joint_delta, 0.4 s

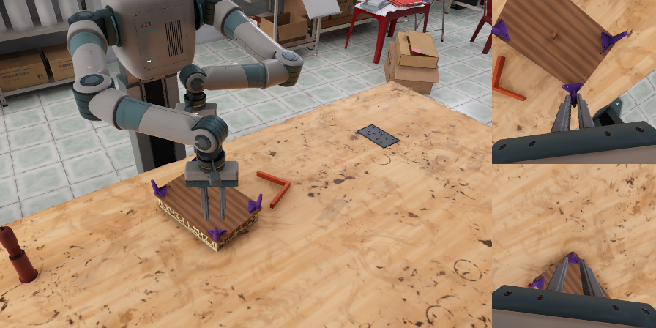R joints 86 18 -88 54 -94 88 -112, 785 -181 923, 0 -1 -100, -54 -84 1, 30. L joints 75 10 -84 111 -102 98 67, 463 -54 899, -1 0 -100, -54 -84 0, 14. Torso joints 709. Base. Camera 1458 -526 1684, -66 44 -62, 55 83 0

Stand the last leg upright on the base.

L481486483481470484502486 B500500500
